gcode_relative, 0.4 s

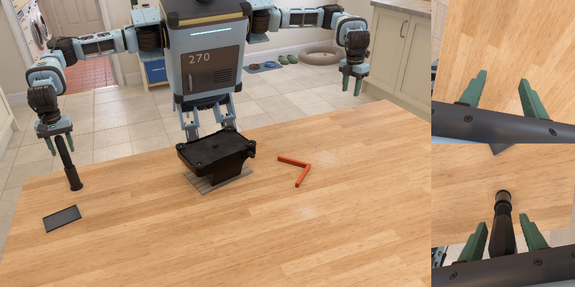R 368 -642 930, 1 0 -100, 5 -100 0, 51. L 418 500 952, 0 1 -100, 98 18 0, 51. Base. Camera 1506 -374 1550, -82 21 -53, 29 95 -7

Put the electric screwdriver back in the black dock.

T1 G91 G1 X-0.9 Y0.0 Z9.8 A0.0 B0.0 C0.0 S56.4
